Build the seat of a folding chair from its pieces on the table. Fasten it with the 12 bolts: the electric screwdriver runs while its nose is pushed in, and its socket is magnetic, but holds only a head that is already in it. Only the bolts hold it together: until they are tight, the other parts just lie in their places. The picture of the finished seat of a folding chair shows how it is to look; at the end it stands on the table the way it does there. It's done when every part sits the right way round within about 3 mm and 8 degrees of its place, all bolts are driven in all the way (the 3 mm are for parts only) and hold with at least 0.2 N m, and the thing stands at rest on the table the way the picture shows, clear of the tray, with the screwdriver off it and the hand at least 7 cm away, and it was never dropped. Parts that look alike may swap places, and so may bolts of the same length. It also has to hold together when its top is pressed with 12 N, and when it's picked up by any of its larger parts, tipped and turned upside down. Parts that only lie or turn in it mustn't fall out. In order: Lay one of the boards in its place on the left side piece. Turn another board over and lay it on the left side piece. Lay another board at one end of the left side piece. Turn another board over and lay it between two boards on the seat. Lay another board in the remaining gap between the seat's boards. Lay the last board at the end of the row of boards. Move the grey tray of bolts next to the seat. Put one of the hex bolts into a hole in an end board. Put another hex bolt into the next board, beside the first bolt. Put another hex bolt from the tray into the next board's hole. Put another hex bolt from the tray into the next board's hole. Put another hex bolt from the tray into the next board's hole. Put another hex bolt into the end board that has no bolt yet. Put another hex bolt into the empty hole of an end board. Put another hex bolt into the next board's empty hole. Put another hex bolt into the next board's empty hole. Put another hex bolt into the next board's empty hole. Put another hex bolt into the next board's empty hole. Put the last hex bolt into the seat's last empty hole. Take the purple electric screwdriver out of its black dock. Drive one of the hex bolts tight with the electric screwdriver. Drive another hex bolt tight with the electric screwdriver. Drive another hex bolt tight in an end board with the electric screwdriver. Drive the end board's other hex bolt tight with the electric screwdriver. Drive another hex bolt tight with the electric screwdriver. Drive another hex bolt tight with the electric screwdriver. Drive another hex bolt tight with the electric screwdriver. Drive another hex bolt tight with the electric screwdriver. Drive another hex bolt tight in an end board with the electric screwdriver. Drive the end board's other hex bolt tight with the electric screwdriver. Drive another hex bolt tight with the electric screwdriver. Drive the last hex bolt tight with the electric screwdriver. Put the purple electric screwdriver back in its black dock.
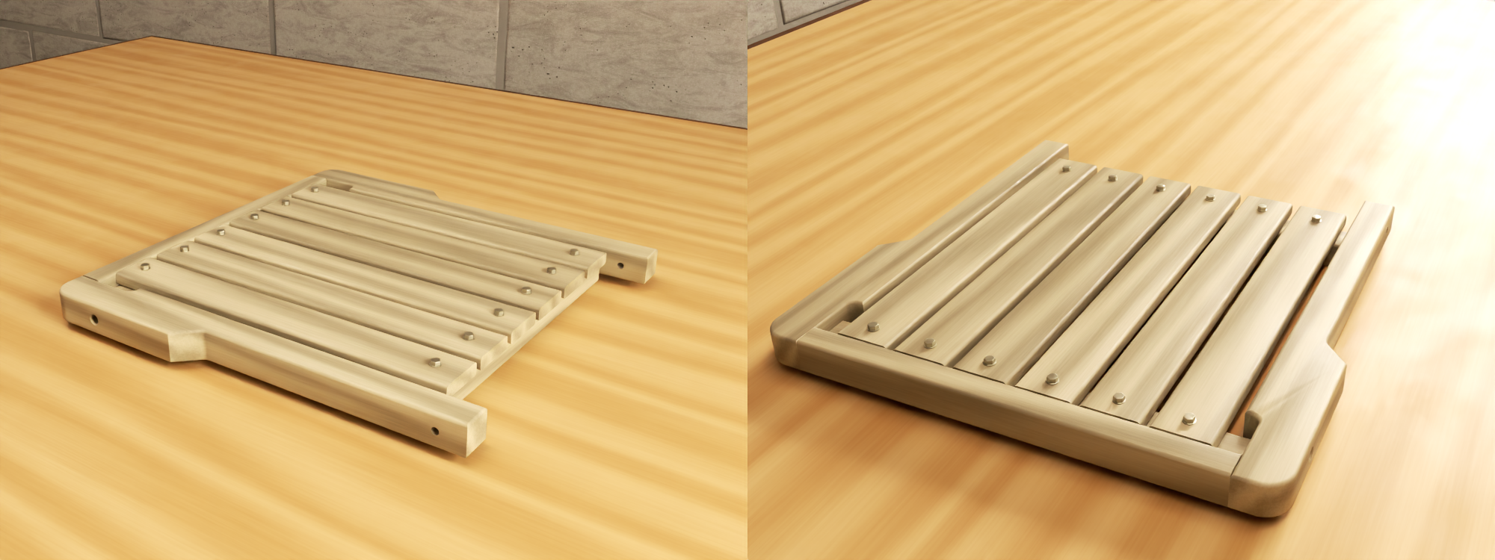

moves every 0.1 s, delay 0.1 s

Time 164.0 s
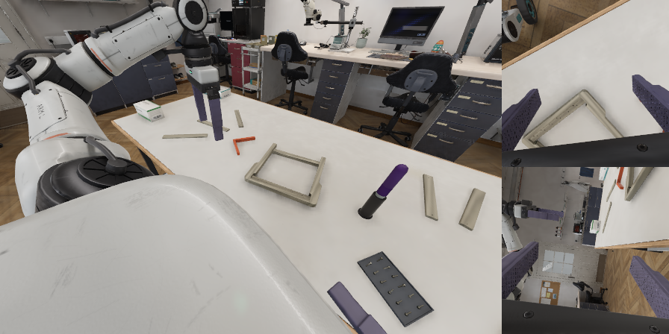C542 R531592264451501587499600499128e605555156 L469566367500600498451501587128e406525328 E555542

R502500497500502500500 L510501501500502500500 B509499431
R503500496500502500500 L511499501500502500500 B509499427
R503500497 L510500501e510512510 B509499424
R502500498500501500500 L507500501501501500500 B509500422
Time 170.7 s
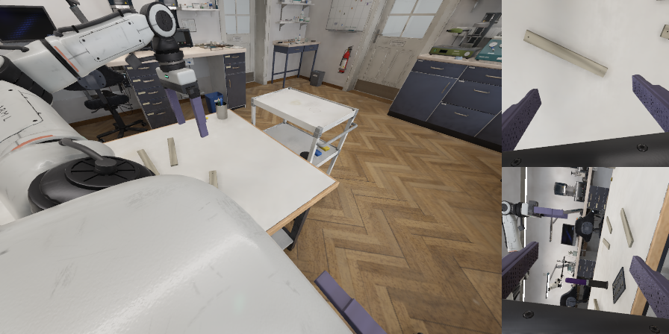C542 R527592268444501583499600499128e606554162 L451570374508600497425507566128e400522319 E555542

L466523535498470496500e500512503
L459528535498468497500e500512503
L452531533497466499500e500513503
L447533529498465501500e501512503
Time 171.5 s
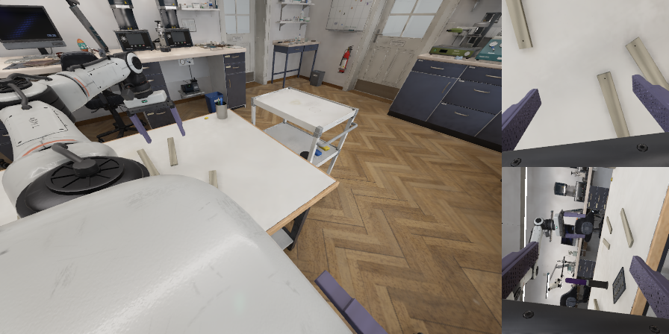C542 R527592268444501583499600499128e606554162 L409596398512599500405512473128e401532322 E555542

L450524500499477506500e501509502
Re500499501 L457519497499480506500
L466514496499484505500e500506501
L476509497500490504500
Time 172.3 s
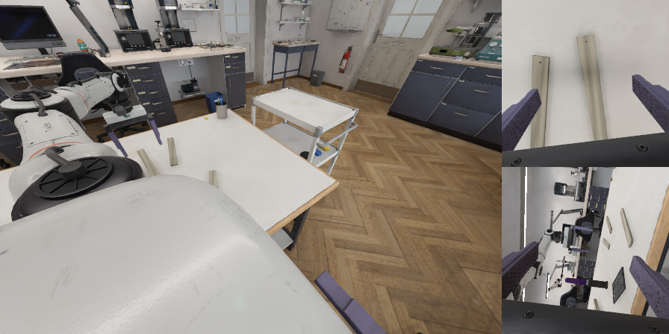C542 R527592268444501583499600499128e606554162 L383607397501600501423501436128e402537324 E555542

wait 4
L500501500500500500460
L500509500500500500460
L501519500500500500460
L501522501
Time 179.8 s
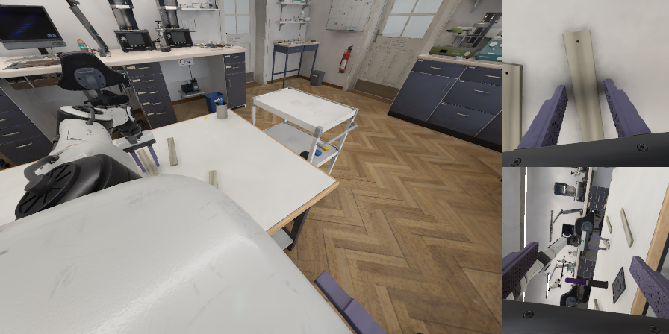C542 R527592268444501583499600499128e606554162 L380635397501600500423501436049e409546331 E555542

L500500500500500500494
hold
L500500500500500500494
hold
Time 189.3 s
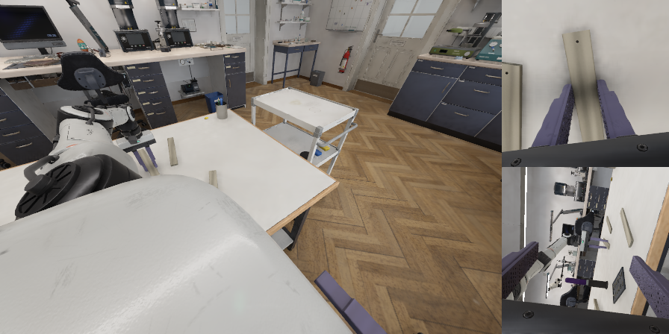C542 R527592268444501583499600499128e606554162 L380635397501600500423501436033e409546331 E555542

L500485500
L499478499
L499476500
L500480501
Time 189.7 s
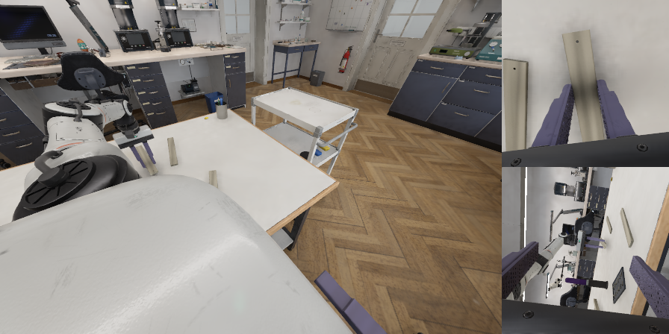C542 R527592268444500583499600499128e606554162 L380628397501600500423501436033e407543329 E555542

L500485500
L500490500
L500493500
L500495500
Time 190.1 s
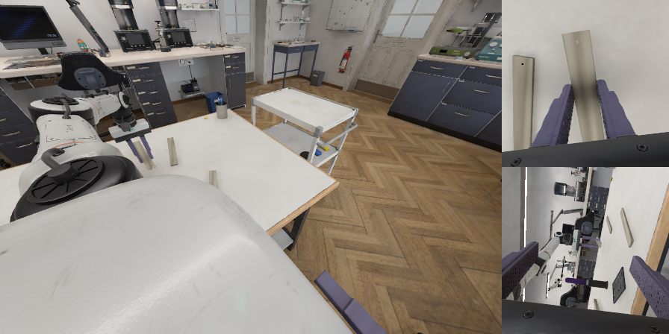C542 R527592268444500583499600499128e606554162 L380622397501600500423501436033e405541328 E555542

L500496500
hold
hold
hold
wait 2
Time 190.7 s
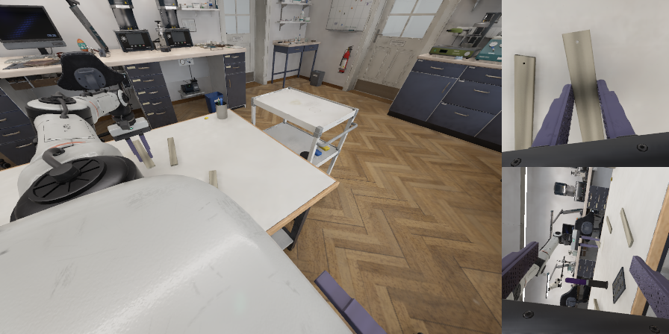C542 R527592268444501583499600499128e606554162 L380620397501600500423501436033e405540327 E555542

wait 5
B497500500
B492500500
B486500500
B480500501
L499500499 B475500501
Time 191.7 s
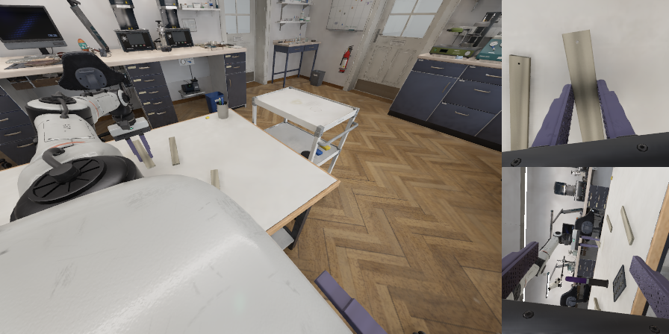C542 R527592268444501583499600499128e606554162 L380620397501600500423501436033e405540327 E555542

B470500501
B465500501
B460500501
B455500501
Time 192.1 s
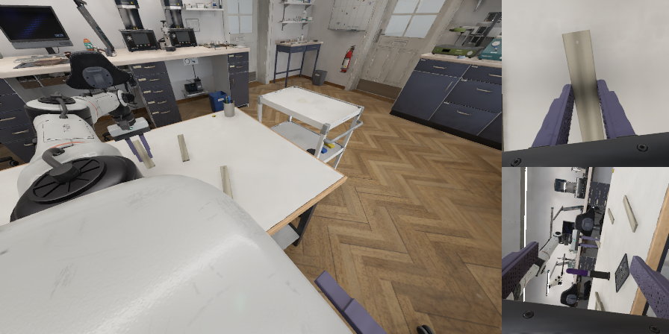C542 R527592268444501583499600499128e606554162 L380620396501600500423501436033e405540327 E555542

B451500501
B447500501
L499500499 B444500501
R499500500 B440500502
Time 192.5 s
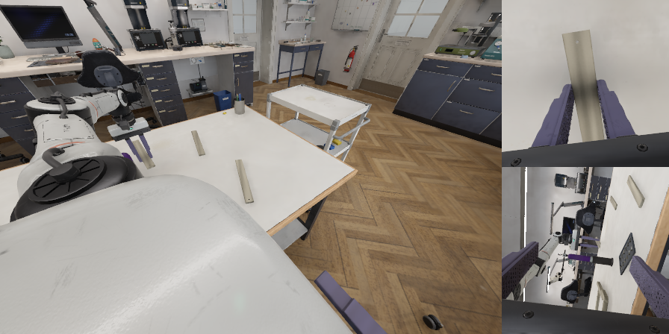C542 R527592268444501583499600499128e606554162 L380620396501600500423501436033e405540327 E555542

B437500502
L499499500 B434500502
B432500501
L500500500 B431500501
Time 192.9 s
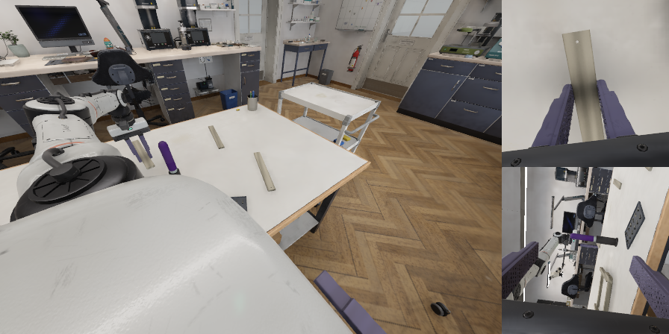C542 R527592268444501583499600499128e606554162 L379620396501600500424501436033e405540327 E555542

B430500502
L500500500 B428499502
B427499502
B427500502
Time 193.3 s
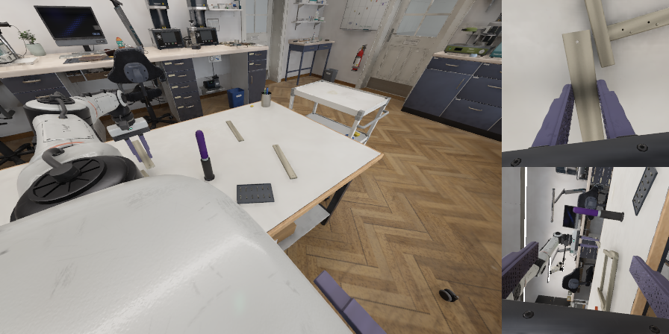C542 R527592268444501583499600499128e606554162 L379620396501600500423501436033e405540327 E555542

B428500502
R500500501 B429500502
B430500502
B432500502
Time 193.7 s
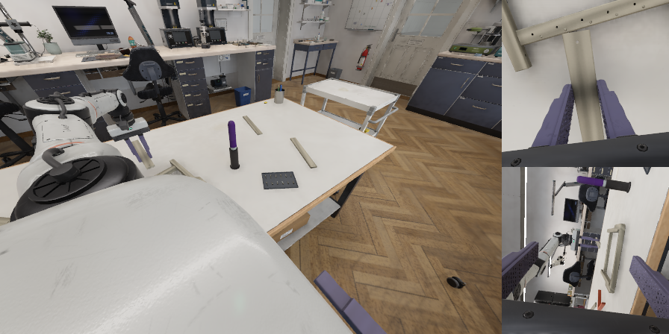C542 R527592268444501583499600499128e606554162 L379620396501600500423501436033e405540327 E555542

B434500501
B436500501
B439500502
B443500502
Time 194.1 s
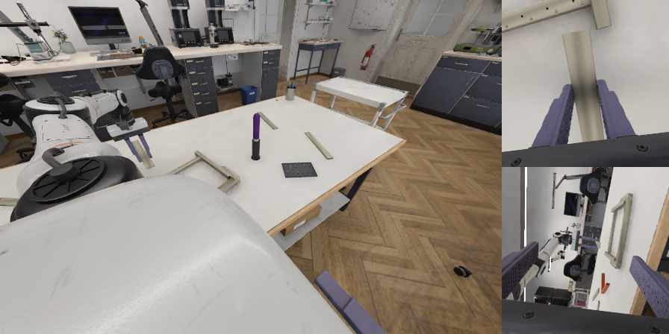C542 R527592268444501583499600499128e606554162 L380620396501600500423501436033e405540327 E555542

B447500501
R501500500 L501500501 B450500501
B454500501
B459500501
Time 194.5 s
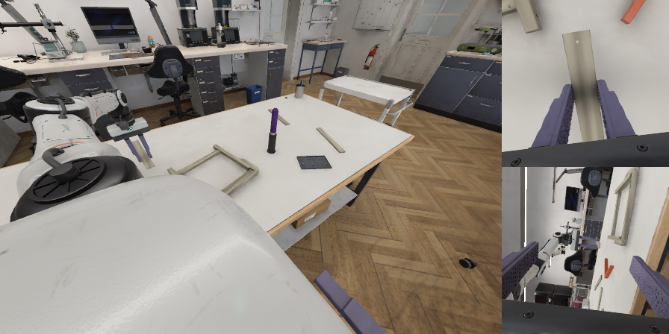C542 R527592268444501583499600499128e606554162 L380620396501600500423501436033e405540327 E555542

B464500501
B469500501
L501500500 B474500501
B479500501
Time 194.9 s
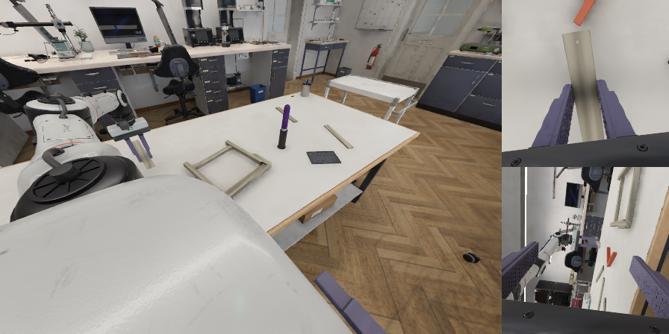C542 R527592268444501583499600499128e606554162 L380620396501600500423501436033e405540327 E555542

L501500501 B485500500
B491500500
hold
hold
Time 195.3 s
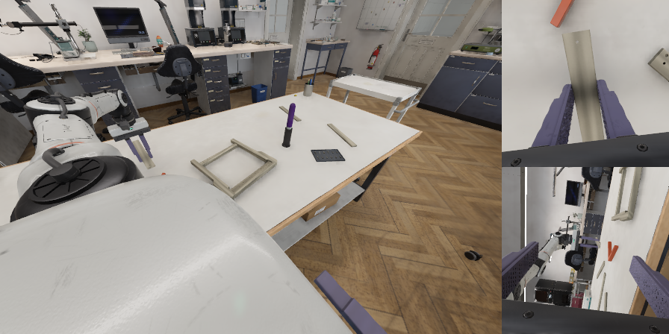C542 R527592268444501583499600499128e606554162 L380621397501600500423501436033e405540327 E555542

hold
R500500499
R500500499 L500499500
hold
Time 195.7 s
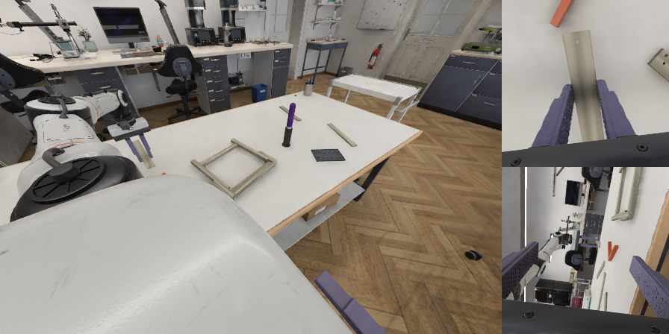C542 R527592268444501583499600499128e606554162 L380621397501600500423501436033e405540327 E555542

L500500500
hold
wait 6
L502500500
L512500499
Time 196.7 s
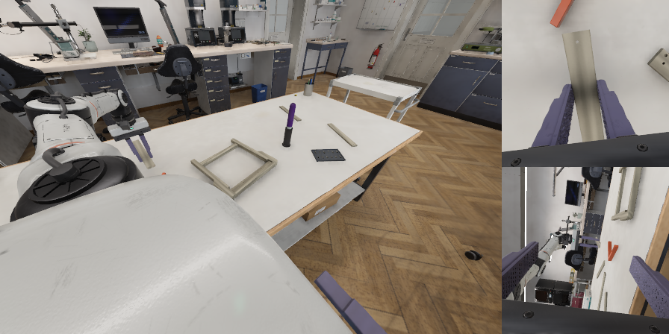C542 R527592268444501583499600499128e606554162 L380620397501600500423501436033e405540327 E555542

L523499499
L535499499500499500500
L544500499
L549501499500499499500
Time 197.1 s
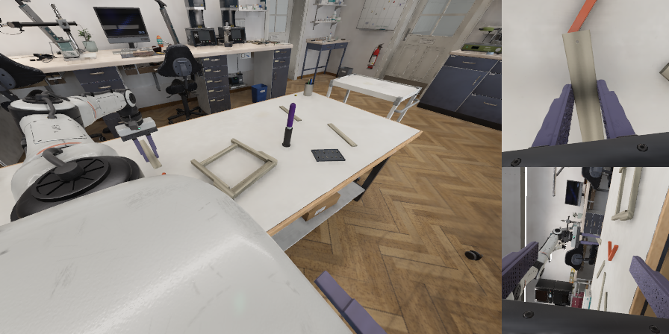C542 R527592268444501583499600499128e606554162 L390620396501600500424501435033e402539324 E555542

L550500499500498499500
L550500499
L551500500
L551500500500499500500
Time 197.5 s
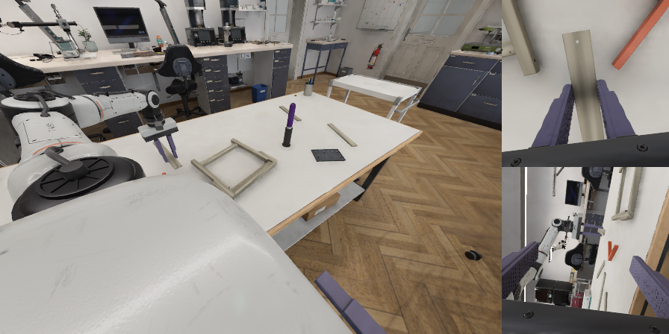C542 R527592268444501583499600499128e606554162 L412621396501600501425501433033e402537323 E555542

L550500499
L550500498500499499500
L550500499500498499500
L550500499
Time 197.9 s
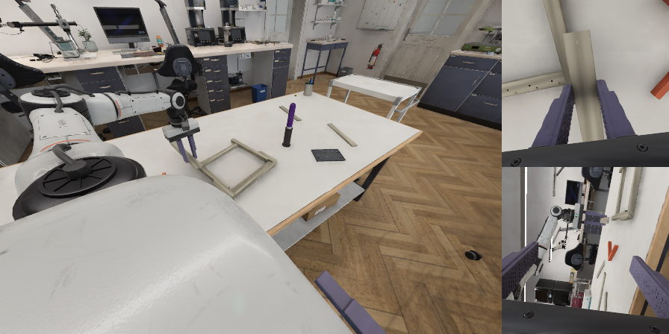C542 R527592268444501583499600499128e606554162 L434621396501600501426501432033e406537328 E555542

L550500499
L551500499500499499500
L551500499
L550499499500499500500
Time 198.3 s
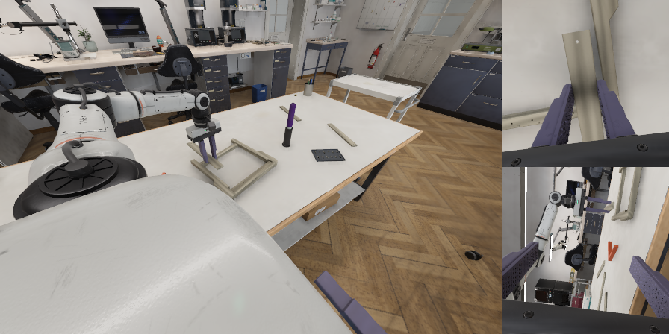C542 R527592268444501583499600499128e606554162 L457621395501600501428501431033e414538336 E555542

L549499499500499500500
L546500498500499500500
L542500499
L533500500501499499500
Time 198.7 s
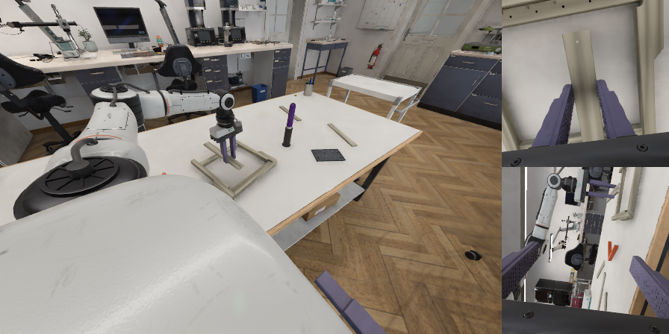C542 R527592268444501583499600499128e606554162 L478621395501600500429501430033e426540343 E555542

L523500499e516498507
L514499500
L510499500500500500500
L506500500
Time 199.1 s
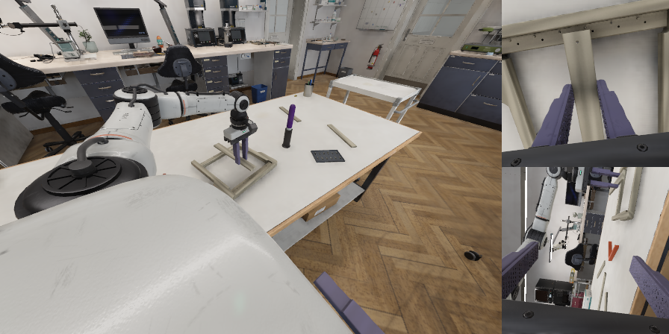C542 R527593268444500583499600499128e606555163 L489622395502600501430502429033e433541346 E555542

L505500500
hold
hold
hold
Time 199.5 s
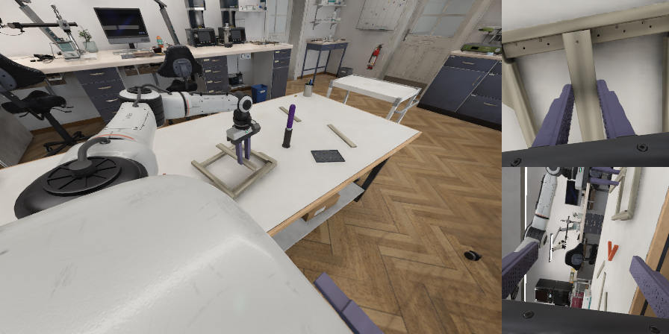C542 R527593268444501583499600499128e606555162 L492622395501600501430502429033e435542347 E555542

hold
hold
hold
hold
hold
hold
hold
hold
hold
L500499500
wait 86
L501505501500499500500
L503513503
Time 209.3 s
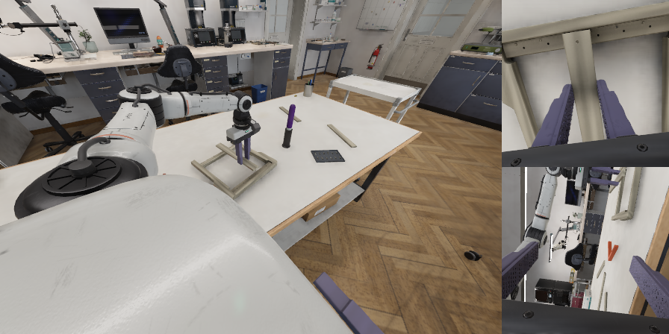C542 R527593268444501583499600499128e606555162 L492622395501600501430502429033e435542347 E555542

L504516503
L503514502
L501510502
L501507501
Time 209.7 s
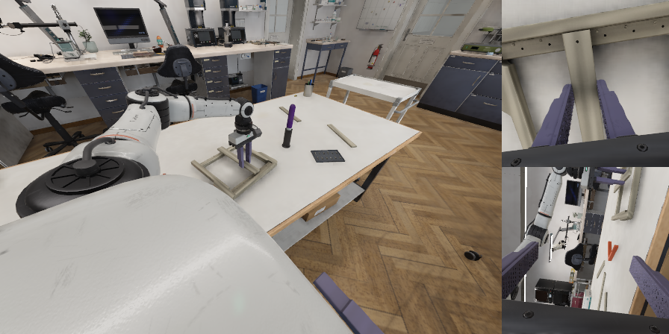C542 R527593268444501583499600499128e606555162 L493629396501600500430501428033e438543348 E555542

L501505501
L500504500
hold
hold
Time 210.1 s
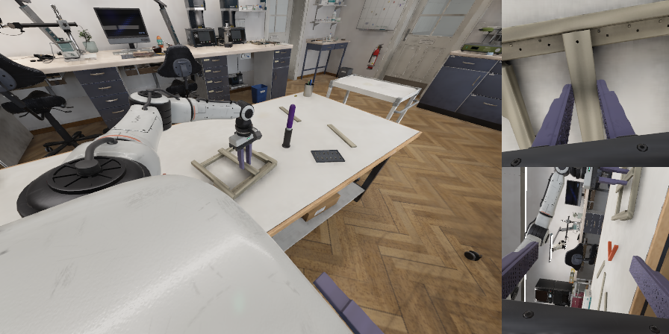C542 R527593268444501583499600499128e606555162 L493631396502600501430502428033e439544348 E555542

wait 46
L500500500500499500500
L501500500
hold
hold
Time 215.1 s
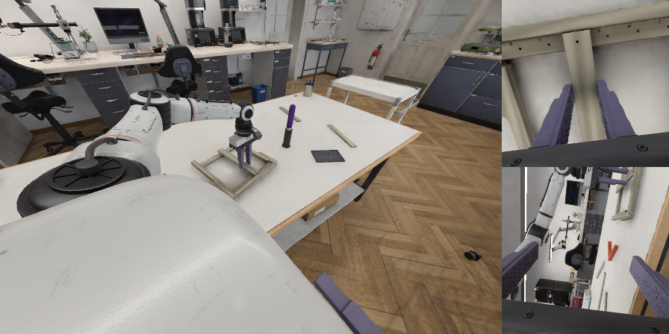C542 R527593268444501583499600499128e606555162 L493631396502600501431502428033e439544348 E555542

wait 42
L499501500
L499502500
L500502500
L500501500500500500514
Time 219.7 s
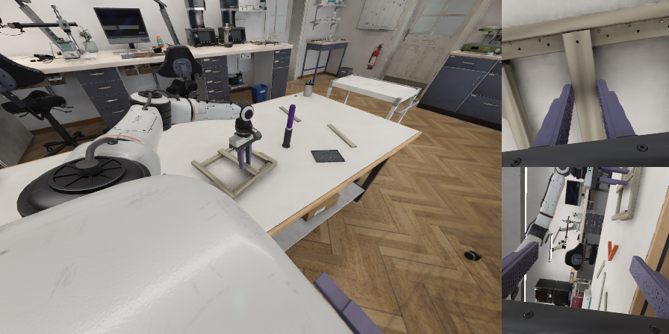C542 R527593268444501583499600499128e606555162 L493631396501600501431501428033e439544348 E555542

L500501500500500500509
L500500500
hold
hold
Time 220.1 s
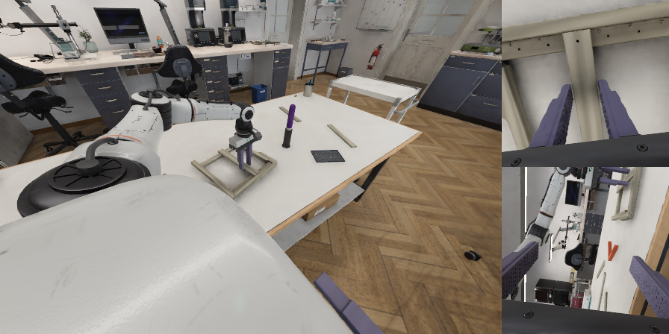C542 R527593268444501583499600499128e606555162 L493632396501600501431501428045e439544348 E555542

hold
hold
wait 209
L500495500
L500484500
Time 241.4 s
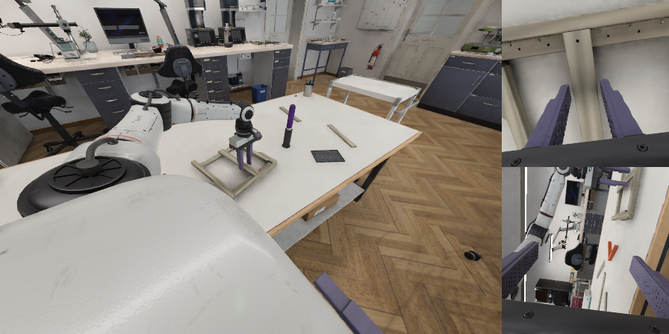C542 R527593268444501583499600499128e606555162 L493631396501600501431501428042e439544348 E555542

L492477502500498501514
L477478506501495503500
L464484509502492505500
L455492511502490506500
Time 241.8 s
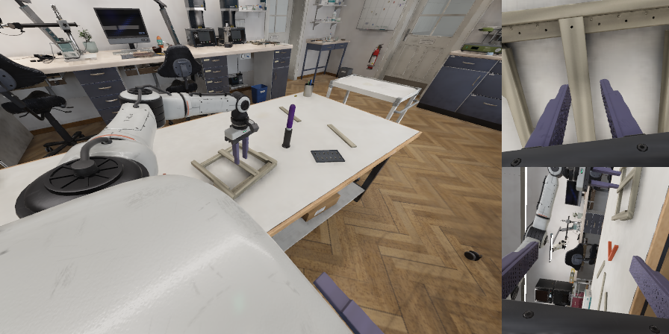C542 R527593268444500583499600499128e606555163 L486622398498600502435500424046e435542347 E555542

L452497511503490507500
L451499511503489507500
L451500511502489507500
L451500512503489507500
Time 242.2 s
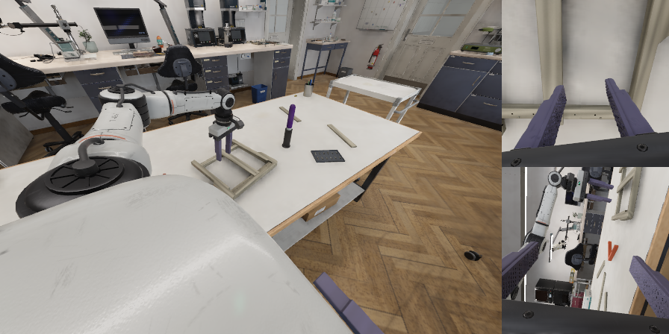C542 R527593268444501583499600499128e606555163 L465621403488599505448498414056e427540344 E555542

L452500511503490507500
L451499511503490507500
L450499511503489506500
L451499511503489506500
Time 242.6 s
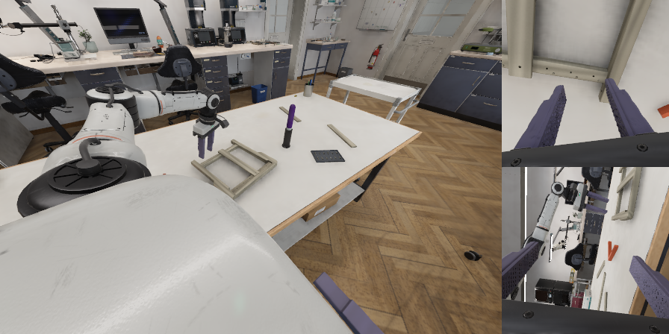C542 R527593268444501583499600499128e606555163 L443621407477597506463497407056e423540341 E555542

L452499511503489507500
L452499511503490507500
L454499510503490507500
L457499509503491506500
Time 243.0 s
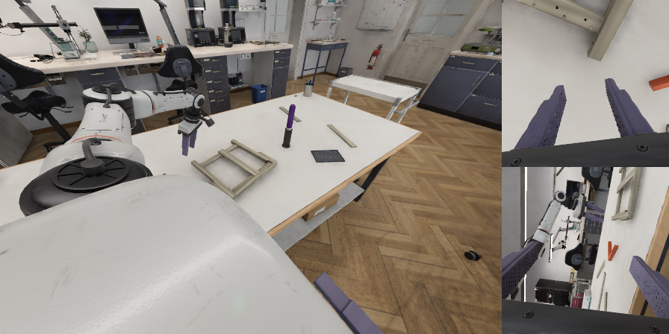C542 R527593268444501583499600499128e606555162 L422620412467594505479498402056e421539340 E555542

L465499508502492505500
L474499506502494504500
L483500504502496503500
L489500503501498502500
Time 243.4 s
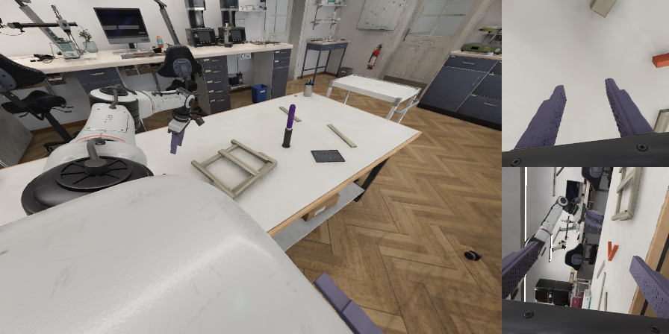C542 R527593268444501583499600499128e606555162 L408620415460592504490500400056e423540341 E555542

L493500502
L495500501500499501500
L497500501
L499500501
